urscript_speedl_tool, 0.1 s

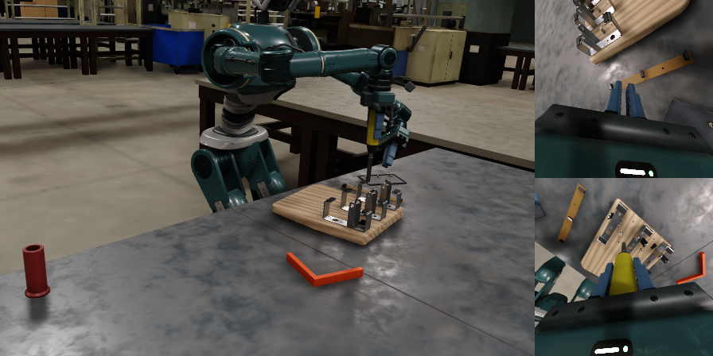R 317 334 1399, 1 100 0, 24 0 -97, 33. L 426 488 1627, -28 68 -68, -38 58 72, 9. Base. Camera 1353, 2 33 94, 100 -5 0

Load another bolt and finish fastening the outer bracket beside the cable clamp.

speedl(in_tool([-0.168, 0.153, 0.045, 0.00, 0.00, 0.00]), a=5) # right
rq_move(255) # right
speedl(in_tool([-0.031, 0.115, -0.044, -0.65, -0.29, 1.36]), a=5) # left
rq_move(232) # left
set_base([0.000, 0.000, 0.00])
